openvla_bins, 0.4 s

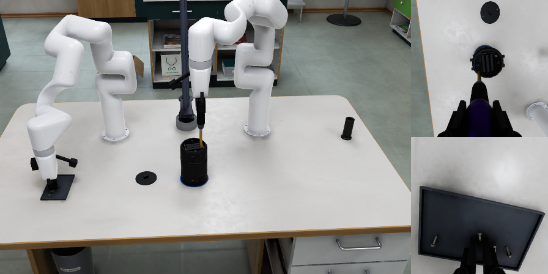R -592 177 1690, 0 83 56, 23 54 -81, 9. L -18 -116 1545, 0 83 56, -11 -55 82, 35. Camera 1119, 0 -83 -56

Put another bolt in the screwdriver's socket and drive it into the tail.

128 130 129 128 128 128 26 128 128 128 128 128 128 0
